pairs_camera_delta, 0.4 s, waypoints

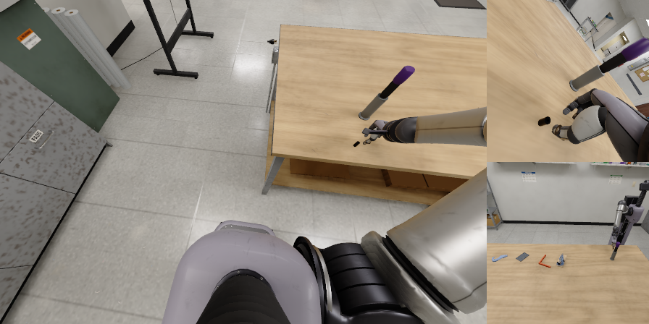R 468 -90 617, 1 43 90, 41 -82 39, 13, tips 13 21 105, 13 58 105, 6 36 62, -8 34 55. Base. Head 8 64. Camera 566, 0 -44 -90

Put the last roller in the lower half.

position x=-1 y=-19 z=-41 grip=-1 thumb thumb_x=+0 thumb_y=+0 thumb_z=+0 index index_x=+0 index_y=+0 index_z=+0 middle middle_x=+0 middle_y=+0 middle_z=+0 ring ring_x=+0 ring_y=+0 ring_z=+0 | base forward=+0 left=+0 turn_left=+0.0
